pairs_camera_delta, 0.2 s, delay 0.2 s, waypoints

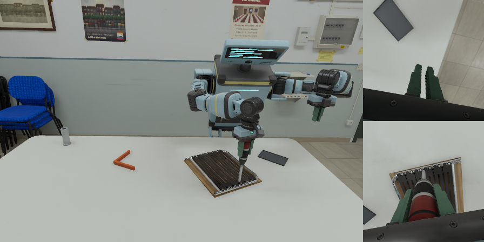R 271 136 898, -2 92 39, -91 14 -39, 37. L 683 -12 1058, -2 93 38, 100 2 3, 9. Base. Camera 654, 2 -92 -38

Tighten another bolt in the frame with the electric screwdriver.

R: position x=+7 y=-3 z=+6 rotation rx=-0.1 ry=+1.1 rz=-0.1 grip=-10 | L: position x=+0 y=+0 z=+0 grip=+1 | base forward=+0 left=+0 turn_left=+0.0
